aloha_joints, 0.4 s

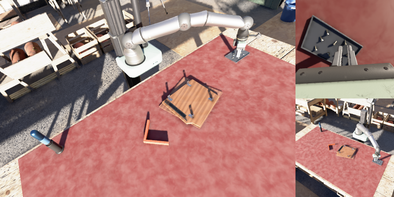R joints -46 68 8 36 -9 73 15, 537 549 34, 6 4 -100, 59 -81 0, 11. Torso joints 404. Base. Camera 1001 -423 808, -57 27 -77, 58 80 -15
[-0.798, 1.184, 0.141, 0.628, -0.156, 1.265, 0.262, 0.10, 0.404, 0.000, 0.000, 0.000]

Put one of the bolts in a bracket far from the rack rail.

[-0.796, 1.189, 0.143, 0.630, -0.154, 1.259, 0.262, 0.10, 0.404, 0.000, 0.000, 0.000]
